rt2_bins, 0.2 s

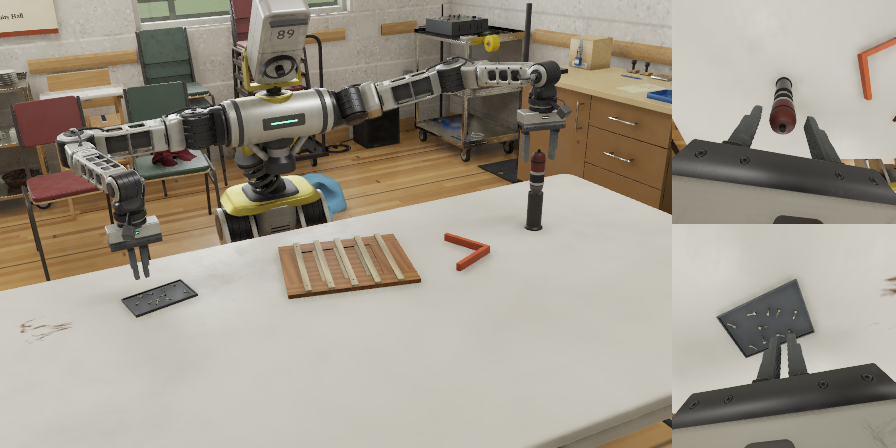R 343 -441 72, 0 0 -100, 5 -100 0, 10. L 442 572 204, 0 1 -100, -26 -97 -1, 59. Base. Camera 1743 -518 734, -85 34 -39, 39 92 -5

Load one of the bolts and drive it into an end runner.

0 135 118 124 128 128 65 231 128 129 107 128 128 128 117 128 128 128
